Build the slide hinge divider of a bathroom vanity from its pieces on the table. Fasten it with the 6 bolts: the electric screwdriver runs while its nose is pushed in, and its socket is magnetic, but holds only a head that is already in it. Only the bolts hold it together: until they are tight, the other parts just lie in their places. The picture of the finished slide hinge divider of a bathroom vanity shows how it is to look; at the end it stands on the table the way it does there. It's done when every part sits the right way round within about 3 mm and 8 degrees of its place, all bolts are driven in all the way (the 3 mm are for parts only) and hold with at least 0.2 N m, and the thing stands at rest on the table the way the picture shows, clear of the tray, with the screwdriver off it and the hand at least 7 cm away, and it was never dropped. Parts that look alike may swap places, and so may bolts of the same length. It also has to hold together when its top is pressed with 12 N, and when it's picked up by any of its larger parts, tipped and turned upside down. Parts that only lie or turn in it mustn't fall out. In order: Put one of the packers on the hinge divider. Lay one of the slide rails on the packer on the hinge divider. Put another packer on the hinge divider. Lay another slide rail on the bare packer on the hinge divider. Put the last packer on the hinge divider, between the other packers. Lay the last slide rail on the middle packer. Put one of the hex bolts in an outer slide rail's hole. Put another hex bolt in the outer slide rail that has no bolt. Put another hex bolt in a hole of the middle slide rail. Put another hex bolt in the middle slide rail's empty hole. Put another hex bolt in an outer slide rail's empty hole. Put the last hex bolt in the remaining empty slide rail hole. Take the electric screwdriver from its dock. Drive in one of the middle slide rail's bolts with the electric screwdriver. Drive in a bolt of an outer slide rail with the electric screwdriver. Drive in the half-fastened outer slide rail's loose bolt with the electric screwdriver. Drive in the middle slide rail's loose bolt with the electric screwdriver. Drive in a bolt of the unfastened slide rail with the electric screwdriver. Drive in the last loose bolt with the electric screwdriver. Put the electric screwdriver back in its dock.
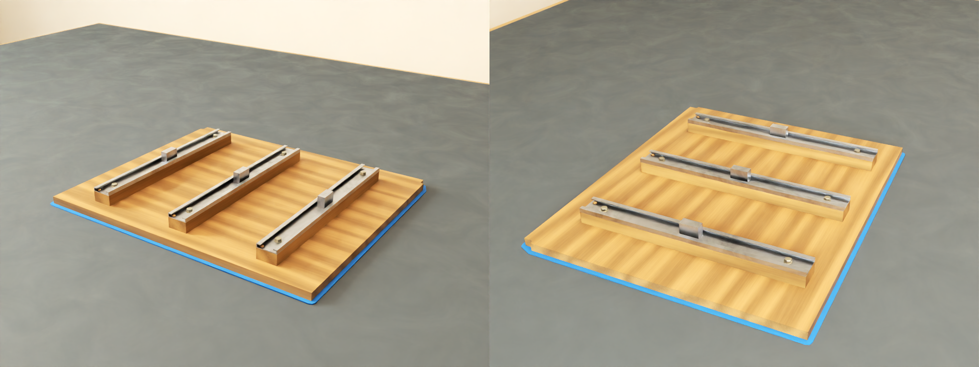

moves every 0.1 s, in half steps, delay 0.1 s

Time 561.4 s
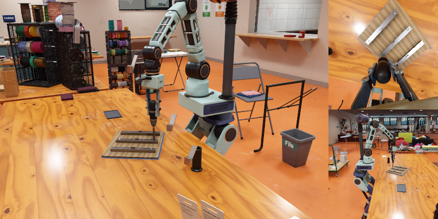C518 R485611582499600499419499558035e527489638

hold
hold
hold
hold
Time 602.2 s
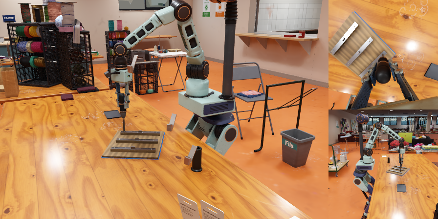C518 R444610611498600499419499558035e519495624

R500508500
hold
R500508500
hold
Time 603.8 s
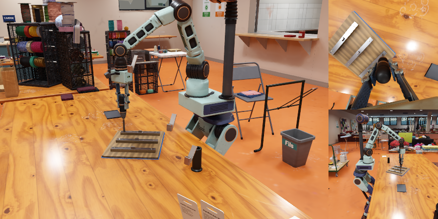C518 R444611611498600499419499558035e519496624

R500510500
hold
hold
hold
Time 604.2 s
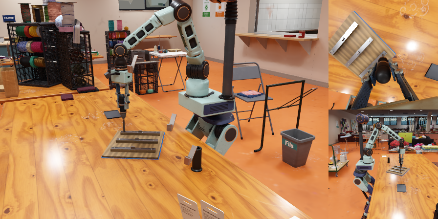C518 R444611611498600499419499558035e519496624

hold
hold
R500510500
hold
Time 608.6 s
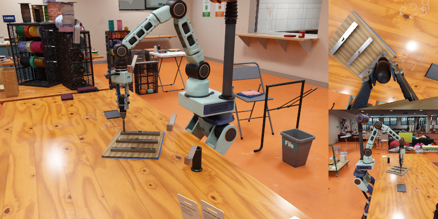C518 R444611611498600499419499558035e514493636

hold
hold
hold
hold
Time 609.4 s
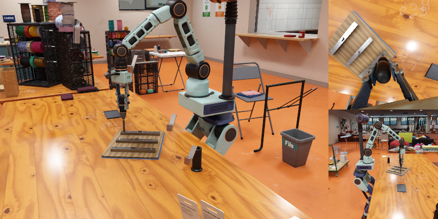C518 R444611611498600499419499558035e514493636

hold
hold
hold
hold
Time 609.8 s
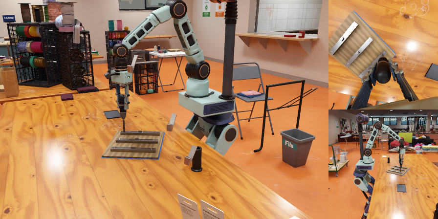C518 R444611611498600499419499558035e514493636

hold
hold
hold
hold
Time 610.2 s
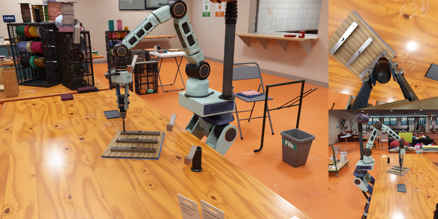C518 R444611611498600499419499558035e514493636

hold
hold
hold
hold
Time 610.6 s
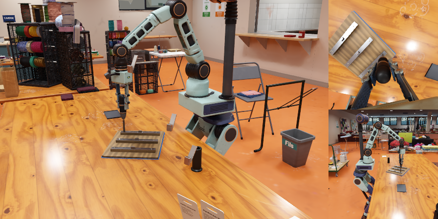C518 R444611611498600499419499558035e514493636

hold
hold
hold
R500508500
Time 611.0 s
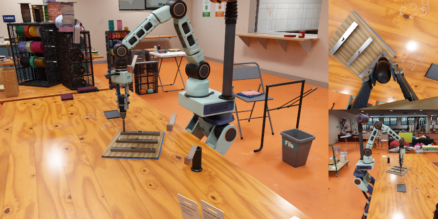C518 R444611611498600499419499558035e514493636

R502504500
R502498500
R500492500
R500484500
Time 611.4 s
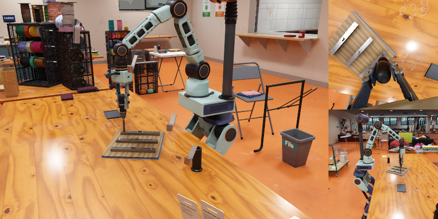C518 R444610611497600499419498558035e515493636

R500474500
R500466498
R500470498
R498476489
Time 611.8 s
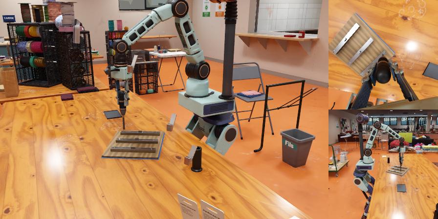C518 R444605611497600499419498558035e516492637

R497478479
R496484458
R497492437
R495496429
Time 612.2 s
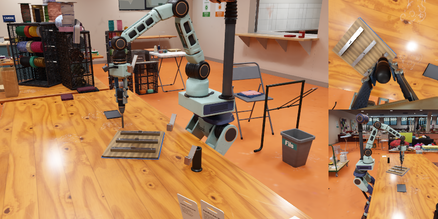C518 R443602604498600499419498558035e517492636

R492498430
R492500440
R495502452
R498500467498500500500
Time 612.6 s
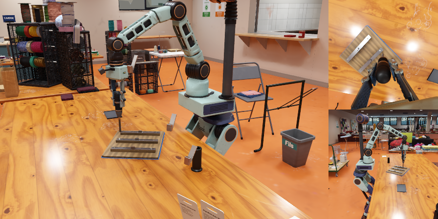C518 R442602590498600500419498558035e513496630

R499498479
R498498491
hold
hold
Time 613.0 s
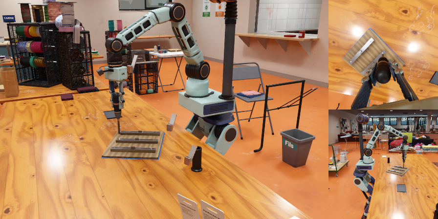C518 R441602586498600499419499558035e511497627

hold
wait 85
R500502500
R500506500
R502512500
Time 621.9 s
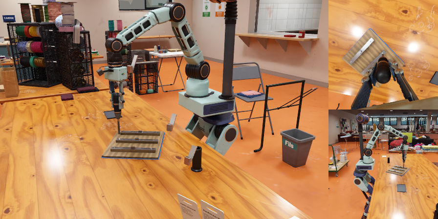C518 R441603586498600499419499558035e511497627

R502516499
R500518498
R500516498
R500510500
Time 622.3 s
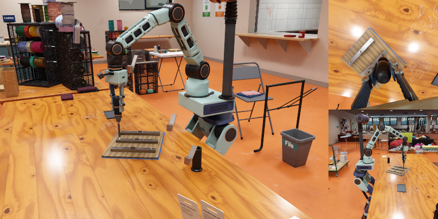C518 R442606586498600499419499558035e510498626

R500506500
R500504500
R500504500
R500502502
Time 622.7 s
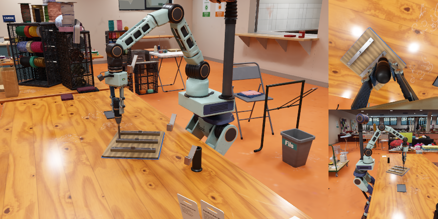C518 R442608586498600499419499558035e510499626

R500502500
hold
R500504500
hold
R500504502
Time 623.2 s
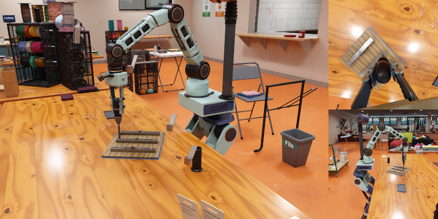C518 R441609586498600499419499558035e509499625

hold
hold
R500504500
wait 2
R500504500
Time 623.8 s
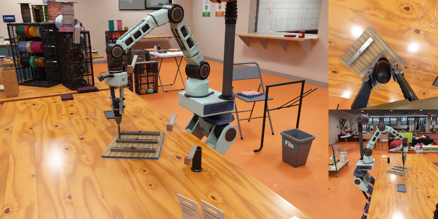C518 R442609586498600499419499558035e509499626

R500506500
R502506500
hold
hold
R500506500
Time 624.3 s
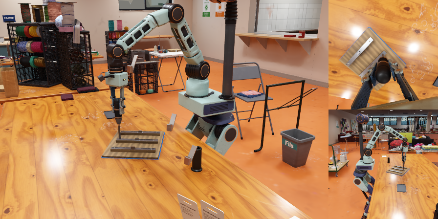C518 R442609586498600499419499558035e510499626

hold
hold
R500506500
hold
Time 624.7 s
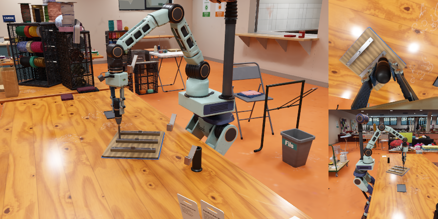C518 R442609586498600499419499558035e510499626

hold
hold
hold
hold
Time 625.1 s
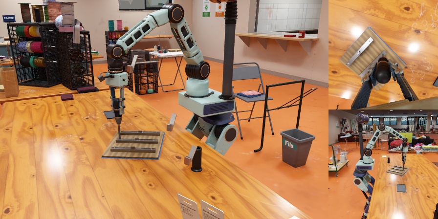C518 R442609586498600499419499558035e510499626

R500506500
R500508500
R500510500
hold
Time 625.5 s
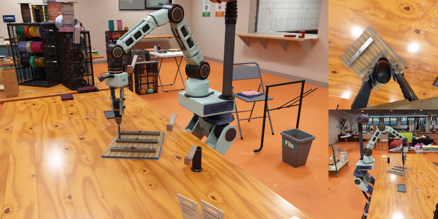C518 R442609586498600499419499558035e509499626

hold
R500508500
R500510500
hold
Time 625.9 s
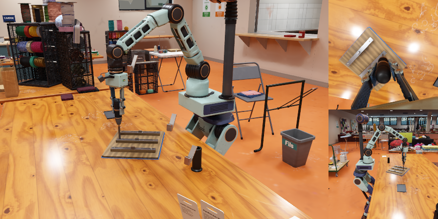C518 R442610586498600499419499558035e509499625

R500510500
hold
hold
R500510500
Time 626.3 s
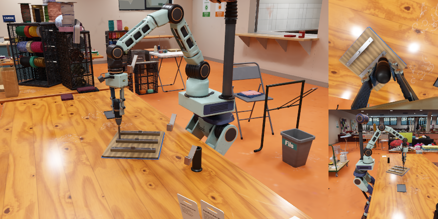C518 R442610586498600499419499558035e509499625

hold
R500510500
hold
hold
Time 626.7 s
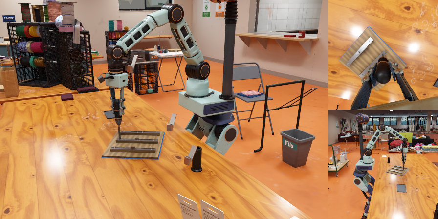C518 R442610586498600499419499558035e509499625

R500510500
hold
R500512500
hold
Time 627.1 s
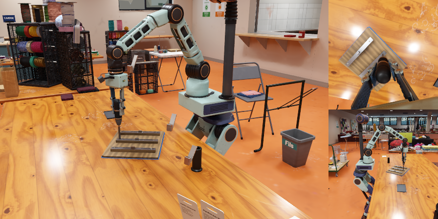C518 R442610586498600499419499558035e509499625

hold
R500510500
hold
hold
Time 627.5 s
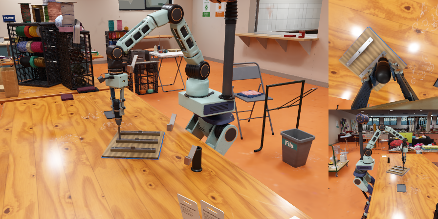C518 R442611586498600499419499558035e509499625

R502510500
hold
R500512500
hold
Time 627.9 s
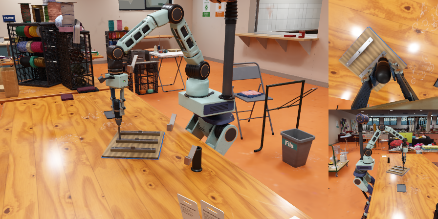C518 R442611586498600499419499558035e509499625

R500510500
hold
hold
R500510500
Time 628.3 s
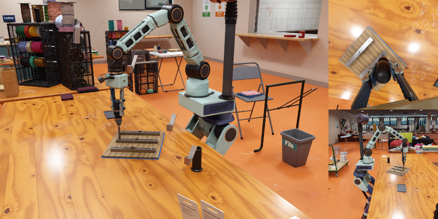C518 R442611586498600499419499558035e509499625

hold
R500512500
hold
hold
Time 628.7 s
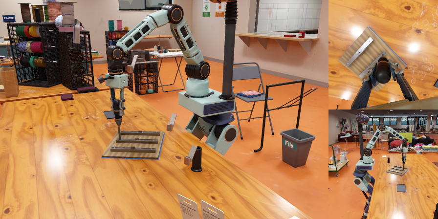C518 R442611586498600499419499558035e509499625

R502510500
hold
hold
R500510500
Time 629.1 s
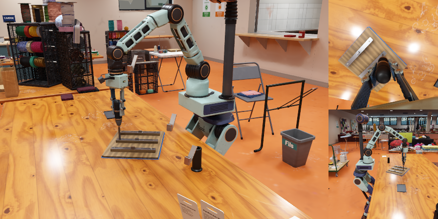C518 R442611586498600499419499558035e509499625

R500512500
hold
hold
hold
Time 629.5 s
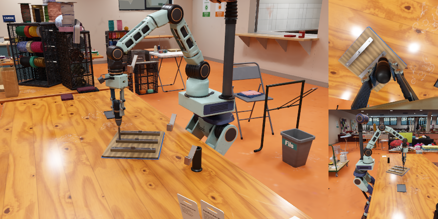C518 R442611586498600499419499558035e509499625

hold
hold
hold
hold
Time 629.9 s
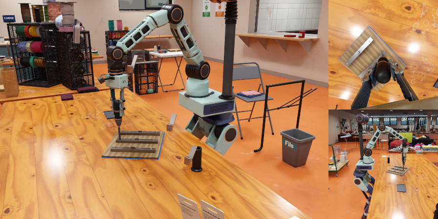C518 R442611586498600499418499558035e509499625

hold
hold
hold
hold
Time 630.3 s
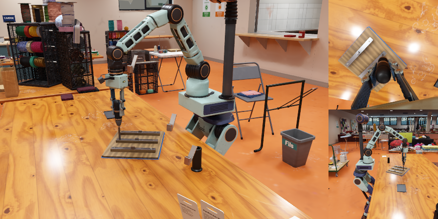C518 R442611586498600499419499558035e509499625

hold
hold
hold
hold
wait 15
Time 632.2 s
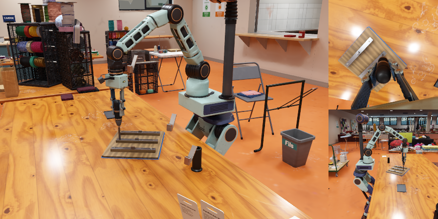C518 R442611586498600499419499558035e509499625

hold
hold
hold
hold
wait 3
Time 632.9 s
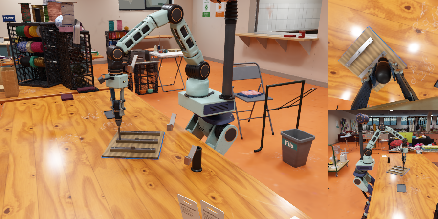C518 R442611586498600499419499558035e509499625

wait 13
R502508500
R502506500
R502500500
R502494500
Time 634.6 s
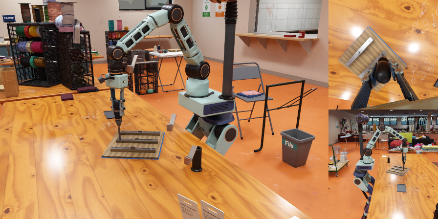C518 R442611586498600499419499558035e509499625

R502486500
R502476500
R502466500
R498468500
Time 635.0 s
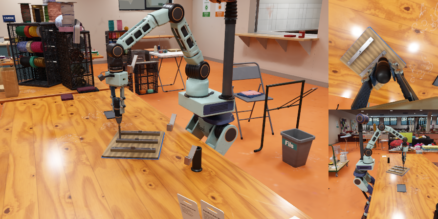C518 R442607586498600499419499558035e510498626

R498474489
R499478479
R496484458
R494490439
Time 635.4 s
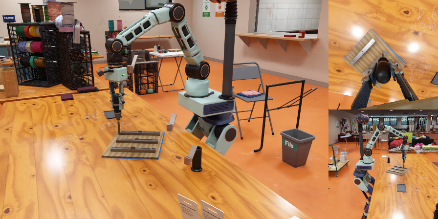C518 R442602583498600499419499558035e511498626

R493498426
R495502429
R494502439
R495500452
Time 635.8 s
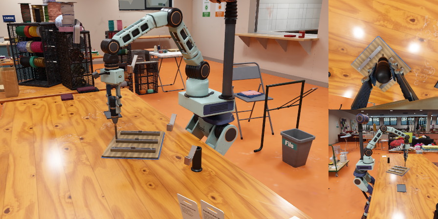C518 R440602568498600500419499558035e507503619

R497498468
R498498481
R498498489
hold
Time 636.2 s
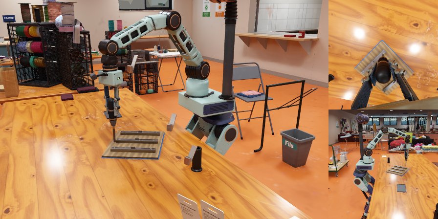C518 R439602561498600499419499558035e505507615

hold
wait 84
R500500500
R502502500
R501508502
